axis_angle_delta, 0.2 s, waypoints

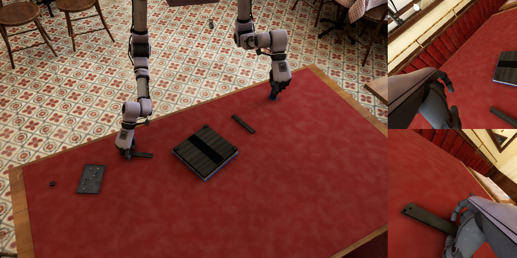R 469 -390 5, 0 -1 -100, 88 -48 1, 19, tips 16 23 109, 23 70 109, 5 43 74, -11 40 66, -27 38 59. L 440 288 273, 0 0 -100, -100 1 0, 17, tips 15 -24 108, 23 -69 109, 5 -44 74, -11 -40 66, -27 -38 59. Base. Camera 1352 -247 1205, -63 12 -77, 19 98 0

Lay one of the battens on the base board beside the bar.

right position: 0.0 0.0 -0.3; rotation: -0.10 -0.62 -0.77 0.1; gripper: 1.6; thumb: 0.0 0.3 0.0; index: 0.0 -0.2 0.0; middle: 0.0 0.0 0.0; ring: 0.0 0.0 0.0; little: 0.0 0.0 0.0
left position: 0.0 0.0 0.0; gripper: 1.7; thumb: 0.0 0.0 0.0; index: 0.0 0.0 0.0; middle: 0.0 0.0 0.0; ring: 0.0 0.0 0.0; little: 0.0 0.0 0.0
